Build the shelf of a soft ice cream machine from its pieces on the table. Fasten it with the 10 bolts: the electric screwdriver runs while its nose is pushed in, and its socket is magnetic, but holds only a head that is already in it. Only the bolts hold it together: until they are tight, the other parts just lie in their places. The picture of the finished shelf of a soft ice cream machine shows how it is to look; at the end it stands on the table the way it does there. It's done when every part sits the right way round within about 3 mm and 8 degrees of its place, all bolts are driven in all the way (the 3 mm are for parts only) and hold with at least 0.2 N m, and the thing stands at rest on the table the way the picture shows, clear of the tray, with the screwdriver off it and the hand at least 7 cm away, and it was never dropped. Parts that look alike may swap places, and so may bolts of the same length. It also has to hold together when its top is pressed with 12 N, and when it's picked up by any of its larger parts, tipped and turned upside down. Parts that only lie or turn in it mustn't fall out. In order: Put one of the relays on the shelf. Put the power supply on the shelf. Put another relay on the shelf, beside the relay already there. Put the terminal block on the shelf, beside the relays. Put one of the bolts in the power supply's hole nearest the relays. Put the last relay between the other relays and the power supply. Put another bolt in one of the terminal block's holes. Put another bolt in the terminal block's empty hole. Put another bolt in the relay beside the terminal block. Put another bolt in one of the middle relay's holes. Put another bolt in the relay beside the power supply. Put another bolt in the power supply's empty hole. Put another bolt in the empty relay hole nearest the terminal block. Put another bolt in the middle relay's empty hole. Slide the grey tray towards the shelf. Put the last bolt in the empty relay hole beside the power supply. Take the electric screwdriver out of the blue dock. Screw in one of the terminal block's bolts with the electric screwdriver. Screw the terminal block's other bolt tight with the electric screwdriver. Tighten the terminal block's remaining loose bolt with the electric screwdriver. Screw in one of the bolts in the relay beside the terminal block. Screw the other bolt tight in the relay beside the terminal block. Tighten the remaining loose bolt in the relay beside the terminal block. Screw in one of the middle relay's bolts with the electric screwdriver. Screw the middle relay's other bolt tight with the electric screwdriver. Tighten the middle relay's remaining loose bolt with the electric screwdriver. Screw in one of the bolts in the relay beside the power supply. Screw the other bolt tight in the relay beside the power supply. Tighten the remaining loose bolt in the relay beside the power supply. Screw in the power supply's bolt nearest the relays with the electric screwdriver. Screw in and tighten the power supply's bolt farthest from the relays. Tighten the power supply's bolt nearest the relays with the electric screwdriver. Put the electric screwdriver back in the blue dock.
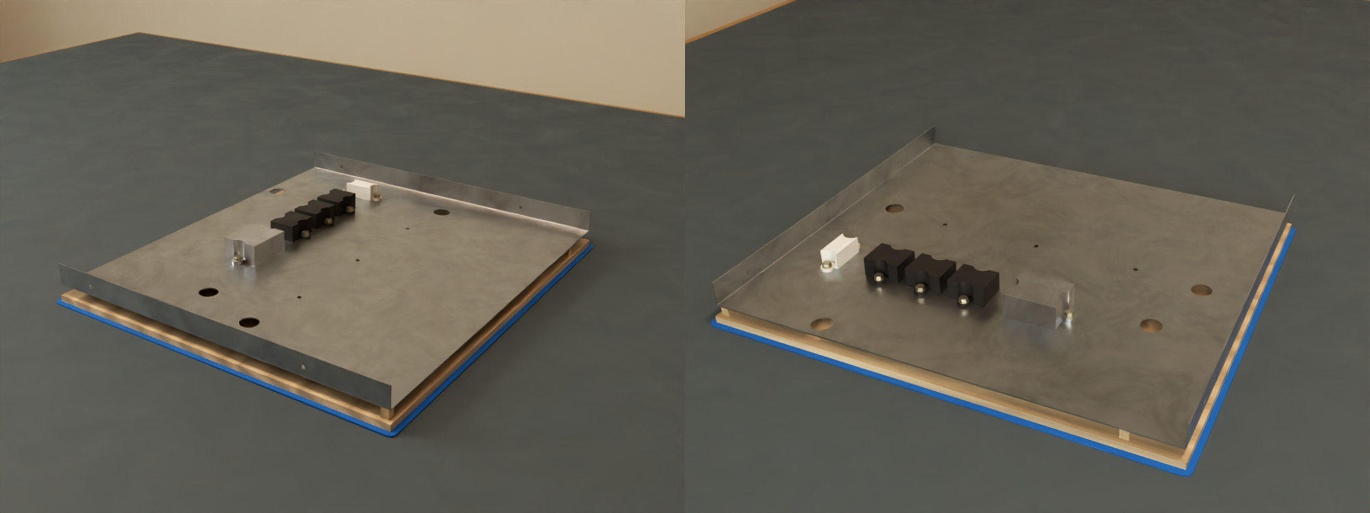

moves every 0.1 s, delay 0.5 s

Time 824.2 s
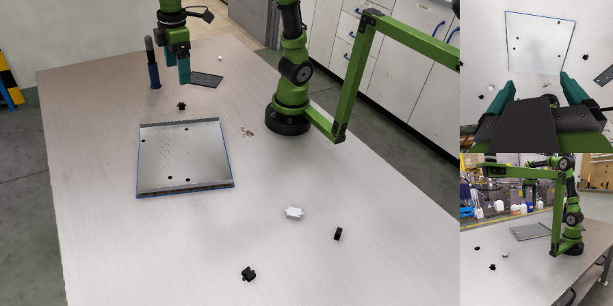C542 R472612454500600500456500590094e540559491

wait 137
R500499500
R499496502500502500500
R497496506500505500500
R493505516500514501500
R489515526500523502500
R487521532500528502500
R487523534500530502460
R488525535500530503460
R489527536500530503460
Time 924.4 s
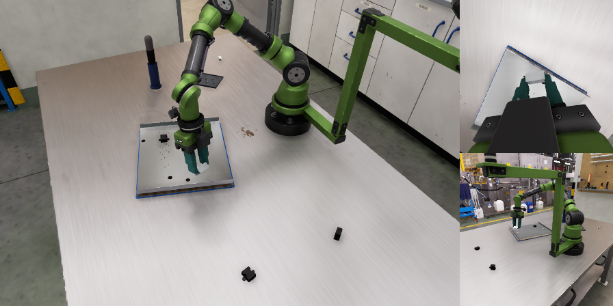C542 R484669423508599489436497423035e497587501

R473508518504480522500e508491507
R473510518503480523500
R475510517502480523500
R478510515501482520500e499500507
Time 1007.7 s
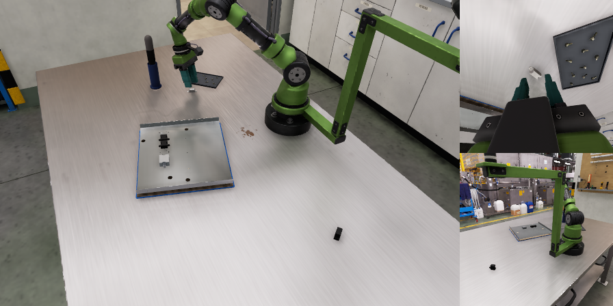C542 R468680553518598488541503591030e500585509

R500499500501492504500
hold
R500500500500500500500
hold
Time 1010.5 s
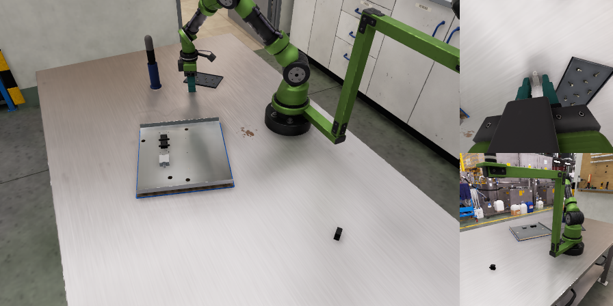C542 R468686553500600500490500599026e507577509

R500500500
hold
hold
hold
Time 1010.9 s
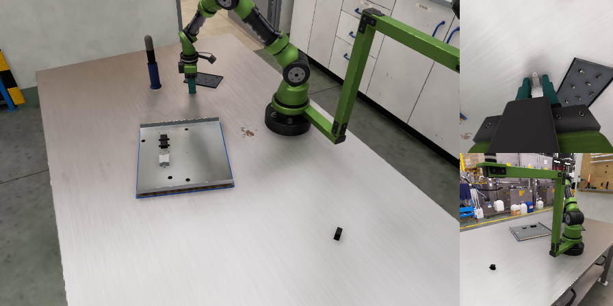C542 R468687553500600500489500599026e506578510

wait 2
R500500500500500500493
R500500500500500500493
R500500500500500500493
R500500500500500500495
hold
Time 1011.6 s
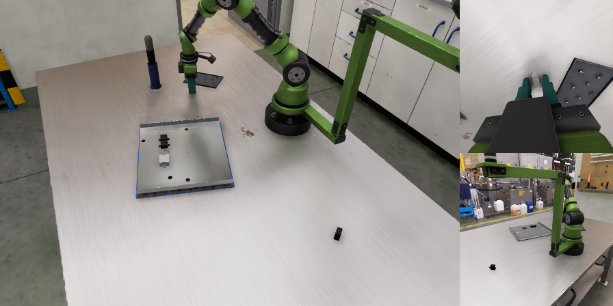C542 R468687553500600500489500599023e506578510

R500500500500500500496
hold
hold
hold
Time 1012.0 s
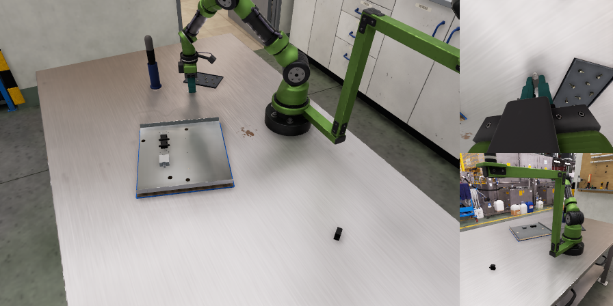C542 R468687553500600500489500599012e506578510

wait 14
R500496499
R500490498
R497486488
R493485473
R490484462500499500500
R489485456
R489487453
R489490452500499500500e509496474
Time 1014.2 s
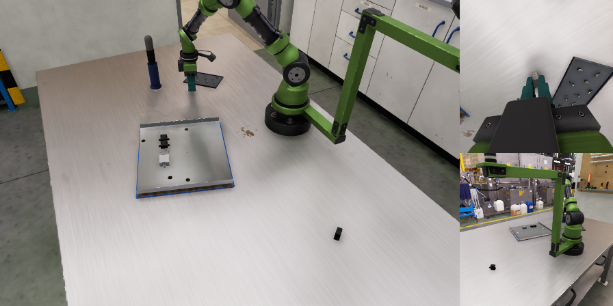C542 R468685553500600500489500599012e507577509

R489492452
R488494452
R487496453500499500500
R488499452
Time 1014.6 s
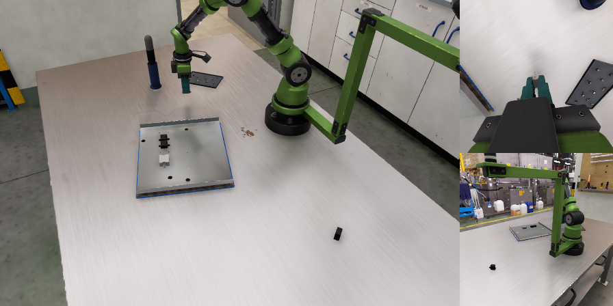C542 R463677535500600500488500599012e512572500

R488502451499499500500
R488504451
R489506453500499500500
R489507456
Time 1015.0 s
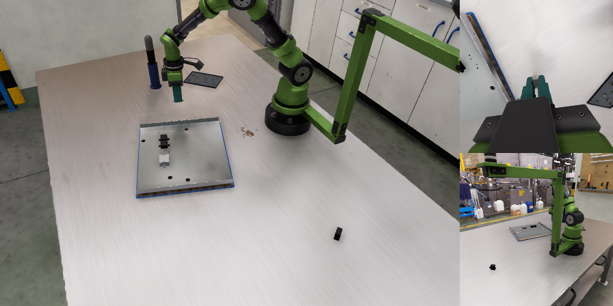C542 R458674515500600500487500599012e516571490

R492509467
R496510482
R498508493
hold
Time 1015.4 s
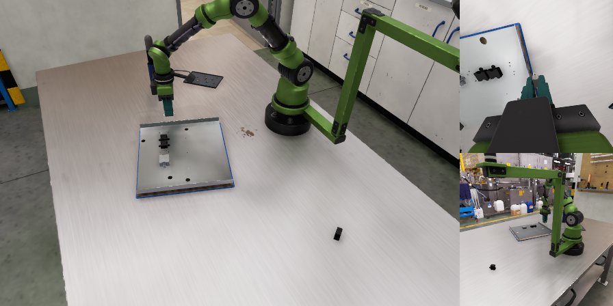C542 R453675493500600500486500599012e516573481

hold
hold
hold
hold
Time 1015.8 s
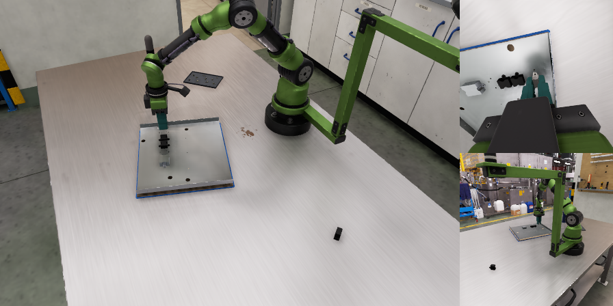C542 R450678482500600500485500599012e514577475

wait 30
R500501500
R500504500
R501507501
R501508501
R500507500
R500506500
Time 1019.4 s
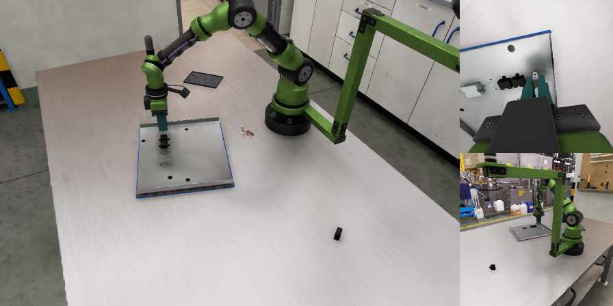C542 R450679481500600500485500599012e513578475

R500504500
hold
hold
hold
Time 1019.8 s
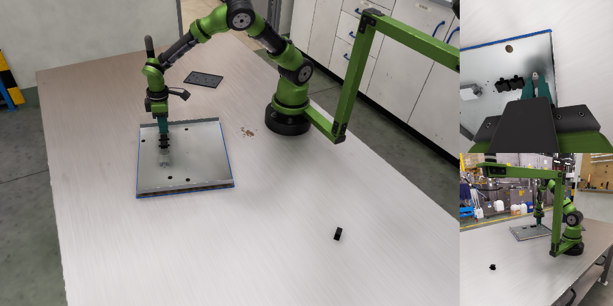C542 R450682482500600500485500599012e512579474

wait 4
R500501500
R500501499
R501501499
hold
R502501500
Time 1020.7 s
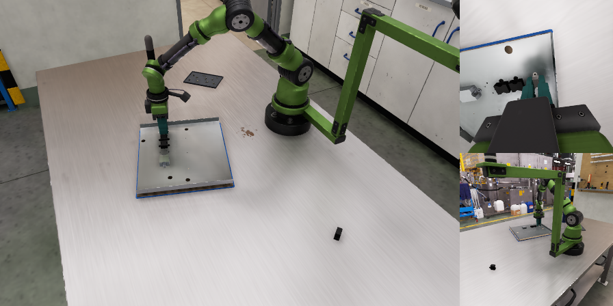C542 R450683482500600500485500599012e512579474

R502501501
hold
R501501501
hold
R500501501
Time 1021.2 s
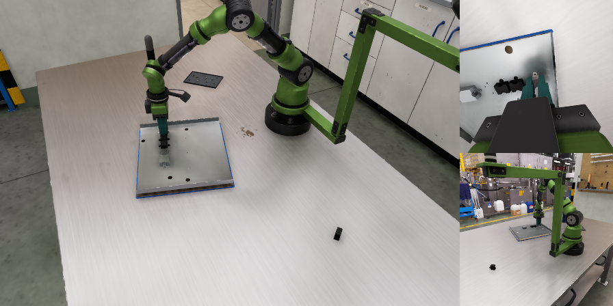C542 R450683481500600500485500599012e512579474

hold
hold
R501502500
hold
hold
